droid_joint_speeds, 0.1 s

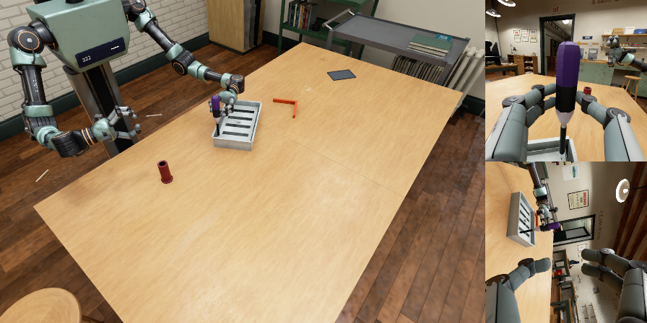R joints 19 24 93 108 -69 -60, 584 -155 276, 35 94 4, 11 -8 99, 40, tips 0 -29 129, 12 28 131, -12 28 131. L joints 36 14 54 103 -79 0, 668 147 183, 33 -94 3, -94 -33 1, 24, tips 0 21 146, 12 -21 146, -12 -21 146. Torso joints 651. Base. Camera 1371 -516 877, -45 53 -72, 77 64 -1

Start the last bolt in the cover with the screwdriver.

[0.00, 0.00, 0.00, 0.00, 0.00, 0.00, 0.68, 0.000, 0.000, 0.000, 0.000, 0.000, 0.000, 0.000, 0.000, 0.000, 0.02, -0.02, -0.11, 0.00, -0.01, -0.08, 0.93, 0.000, 0.000, 0.000, 0.000, 0.000, 0.000, 0.000, 0.000, 0.000, 0.000, 0.000, 0.000, 0.00]
